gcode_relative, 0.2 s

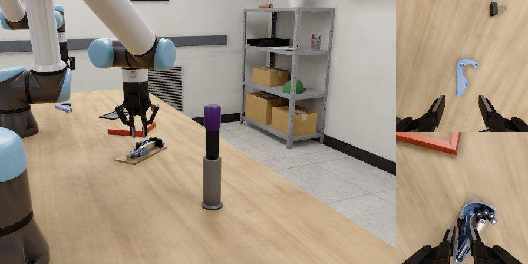R 418 58 829, 1 0 -100, 92 -39 1, 24. L 250 742 906, 0 0 -100, 93 38 0, 59. Camera 148 -1066 1163, 37 89 -29, 92 -38 0

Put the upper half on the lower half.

T1 G91 G1 X2.8 Y-21.9 Z30.2 A0.0 B-0.1 C-2.8 S24.3
T2 G91 G1 X3.6 Y-10.2 Z-32.1
